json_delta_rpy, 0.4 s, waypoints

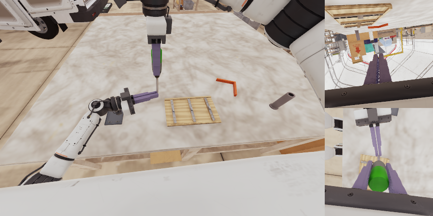R 506 -22 298, 0 3 -100, 100 -1 0, 37. L 503 -11 151, 27 -96 -8, 96 27 0, 3. Base. Camera 142 -7 556, 56 -6 -82, -11 -99 0

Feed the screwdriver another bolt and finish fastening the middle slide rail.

{"right": {"position": {"x": -0.1, "y": -0.7, "z": -3.6}, "rotation": {"roll": -0.2, "pitch": -0.1, "yaw": -0.2}, "grip": 0.21}, "left": {"position": {"x": -0.1, "y": -1.0, "z": 3.9}, "rotation": {"roll": -0.6, "pitch": -0.4, "yaw": 0.0}, "grip": 0.04}, "base": {"forward": -0.2, "left": 0.0, "turn_left": 0.0}}
